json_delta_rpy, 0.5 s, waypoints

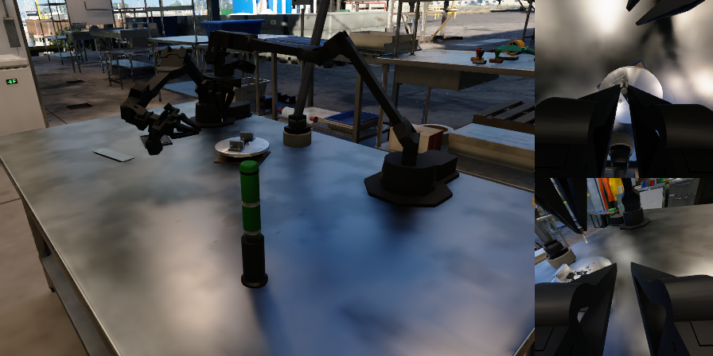R 392 -11 125, -65 71 -27, 76 64 -15, 16. L 307 4 169, 1 0 -100, -1 -100 0, 8. Camera 915 945 438, -58 -71 -40, -77 64 -3

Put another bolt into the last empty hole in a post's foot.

{"right": {"position": {"x": -4.3, "y": -69.7, "z": -41.9}, "rotation": {"roll": -31.0, "pitch": -6.7, "yaw": -11.6}, "grip": 0.20}, "left": {"position": {"x": -130.8, "y": -45.6, "z": -46.4}, "rotation": {"roll": -0.7, "pitch": 0.0, "yaw": 31.9}, "grip": 0.00}}
